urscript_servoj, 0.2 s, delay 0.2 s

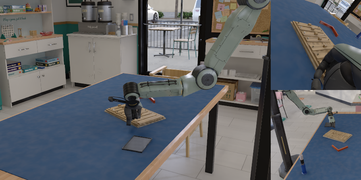R joints 1 24 63 -40 -95 108, 609 -153 28, 6 -8 -99, -32 -95 6, 0, tips 22 46 129, 25 66 131, 8 53 85, -13 49 75. Torso joints 705. Base. Camera 757 1294 637, -12 -95 -28, -99 12 -1
servoj([0.0232, 0.4110, 1.1073, -0.6924, -1.6546, 1.8816])
rq_move(255)
set_thumb([0.022, 0.046, 0.129])
set_index([0.025, 0.066, 0.131])
set_middle([0.008, 0.053, 0.085])
set_ring([-0.013, 0.049, 0.075])
set_torso([0.705])
set_base([0.000, 0.000, 0.0000])

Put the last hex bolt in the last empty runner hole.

servoj([0.1027, 0.3831, 1.1974, -0.6985, -1.6654, 1.4960])
set_thumb([0.023, 0.047, 0.127])
set_index([0.025, 0.064, 0.130])
set_base([0.000, 0.000, 0.0001])
